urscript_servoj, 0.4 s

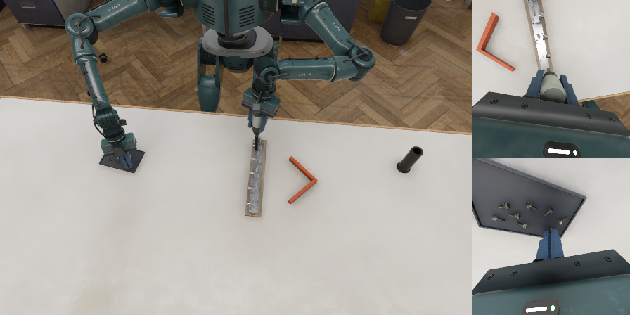R joints 84 53 -115 81 87 -42 9, 547 -334 21, 28 12 -95, -38 93 0, 3. L joints 71 43 -72 118 68 -91 49, 438 130 177, 24 -9 -97, -37 -93 0, 32. Torso joints 386. Base. Camera 1078 169 1035, -51 -9 -86, -12 99 -3
servoj([1.4619, 0.9235, -2.0080, 1.4157, 1.5255, -0.7317, 0.1513]) # right
rq_move(249) # right
servoj([1.2348, 0.7464, -1.2606, 2.0664, 1.1808, -1.5845, 0.8631]) # left
rq_move(181) # left
set_torso([0.386])
set_base([0.000, 0.000, 0.0000])

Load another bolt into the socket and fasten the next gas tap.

servoj([1.5269, 0.8257, -2.0003, 1.4352, 1.5078, -0.9232, 0.4179]) # right
rq_move(254) # right
servoj([1.2169, 0.7466, -1.2707, 2.0615, 1.1601, -1.5688, 0.8596]) # left
rq_move(255) # left
